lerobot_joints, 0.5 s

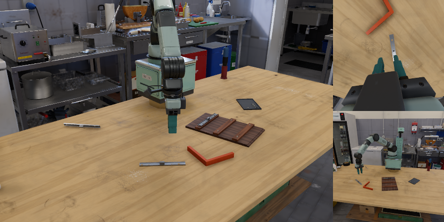R joints 41 55 7 78 -8 48 -84, 468 -380 143, 0 0 -100, 79 -61 0, 30. Camera 1220 -1065 647, -69 60 -40, 66 75 0
{"j1.pos": 41.1, "j2.pos": 55.4, "j3.pos": 7.3, "j4.pos": 77.5, "j5.pos": -7.8, "j6.pos": 47.8, "j7.pos": -83.7, "grip.pos": 32}

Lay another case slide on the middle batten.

{"j1.pos": 44.4, "j2.pos": 66.1, "j3.pos": 7.0, "j4.pos": 68.3, "j5.pos": -8.7, "j6.pos": 45.9, "j7.pos": -87.2, "grip.pos": 32}
